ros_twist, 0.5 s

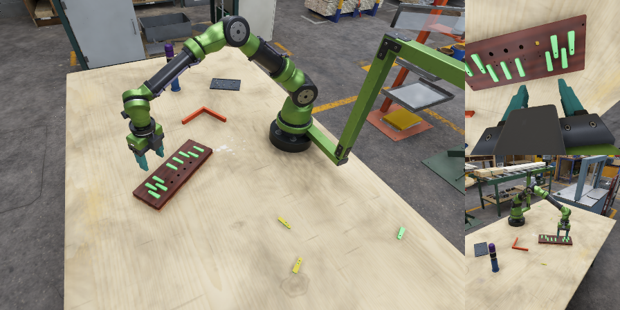R 524 -15 846, 3 -5 -100, 83 55 0, 58. Camera 520 583 1430, -29 -63 -72, -91 41 1

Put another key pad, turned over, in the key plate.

twist: {linear: {x: 0.025, y: -0.215, z: 0.003}, angular: {x: -0.12, y: -0.07, z: -0.07}}
gripper: {position: 0.058}
